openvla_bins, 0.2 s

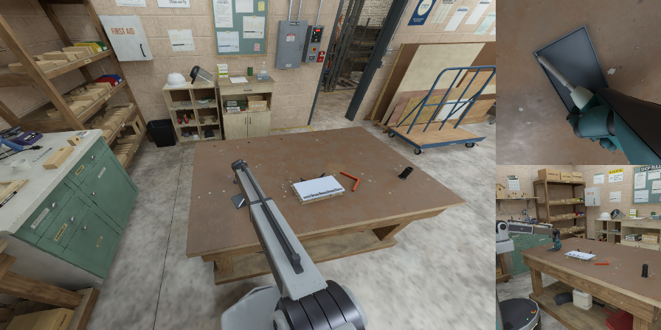R 62 194 1042, 76 63 -14, -23 47 85, 0, tips 36 65 102, 19 32 73, 5 28 74, -8 26 68, -20 27 67. Base. Camera 872, 0 -74 -67

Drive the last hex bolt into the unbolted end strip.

129 127 128 129 128 129 0 128 128 128 129 127 129 128 128 128 128 128 128 128 128 128 128 128 128
